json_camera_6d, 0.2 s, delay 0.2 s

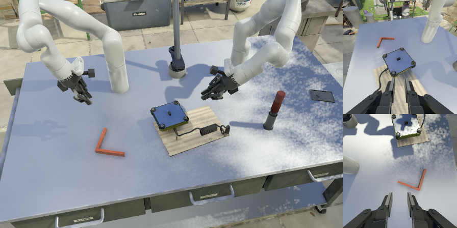R -343 -69 1172, 34 57 75, 20 73 -65, 31. L 147 -84 1198, -72 41 55, 9 -74 67, 20. Camera 1064, 0 -67 -74
{"right": {"position": [-0.343, -0.069, 1.172], "rotation": [0.920, -0.369, -0.133, 0.199, 0.730, -0.653], "gripper": 0.031}, "left": {"position": [0.147, -0.084, 1.198], "rotation": [-0.683, -0.536, -0.496, 0.092, -0.737, 0.669], "gripper": 0.020}}

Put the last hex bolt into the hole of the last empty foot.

{"right": {"position": [-0.343, -0.069, 1.172], "rotation": [0.920, -0.368, -0.132, 0.199, 0.731, -0.653], "gripper": 0.031}, "left": {"position": [0.238, -0.118, 1.215], "rotation": [-0.765, -0.536, -0.357, 0.206, -0.728, 0.653], "gripper": 0.020}}
